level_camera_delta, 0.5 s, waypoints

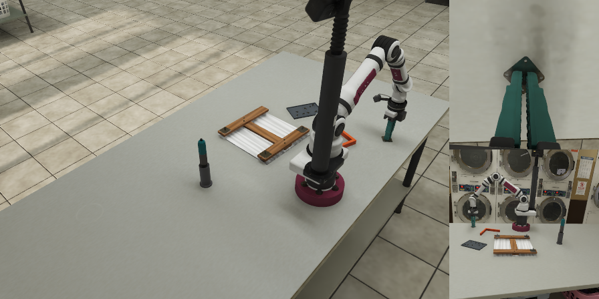R 634 959 1247, 0 100 0, 77 0 64, 5. Camera 975, -3 62 78, 100 5 0

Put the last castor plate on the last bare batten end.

R489480513500497500495
